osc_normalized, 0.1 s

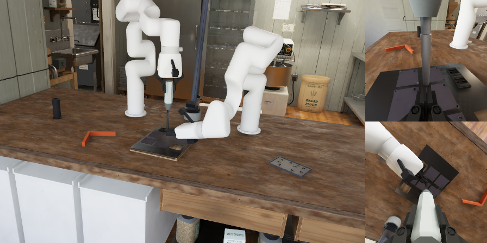R 395 -25 274, 0 0 -100, 54 -84 -1, 34. L 400 -1 65, -25 -92 -31, -97 26 0, 2. Camera 1652 373 604, -91 -24 -35, -27 96 5

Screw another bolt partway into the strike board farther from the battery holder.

[0.000, 0.000, 0.000, 0.000, 0.000, 0.000, 1.00, 0.001, 0.003, -0.003, 0.000, 0.000, 0.000, 0.65]
